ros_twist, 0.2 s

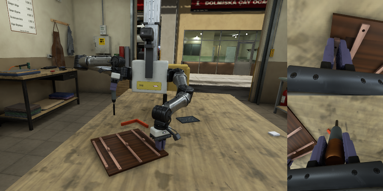R 430 -196 1008, 7 -19 -98, -94 -33 0, 30. L 707 139 784, 0 0 -100, 61 -80 0, 9. Base. Camera 1449 161 1235, -96 -14 -25, -15 99 2

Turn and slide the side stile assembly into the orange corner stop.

right_twist: {linear: {x: 0.000, y: 0.000, z: 0.000}, angular: {x: 0.00, y: 0.00, z: 0.00}}
right_gripper: {position: 0.000}
left_twist: {linear: {x: 0.000, y: 0.000, z: 0.000}, angular: {x: 0.00, y: 0.00, z: 0.00}}
left_gripper: {position: 0.000}
cmd_vel: {linear: {x: 0.000, y: 0.000}, angular: {z: 0.00}}
